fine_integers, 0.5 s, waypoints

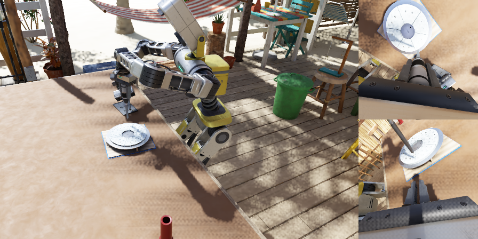R 382 -93 66, -9 83 -55, 94 -11 -31, 7. L 400 18 213, 0 0 -100, 62 -79 0, 33. Base. Camera 498 1232 873, -25 -79 -55, -96 28 4
38207,-9276,6596,-17744,-13397,-6148,738,39995,1850,21256,-29681,-10256,52,3317,0,0,0

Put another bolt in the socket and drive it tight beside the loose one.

38202,-14436,5440,-25965,-10296,-1612,869,41629,3967,19575,-29641,-10314,40,2319,30,13,3
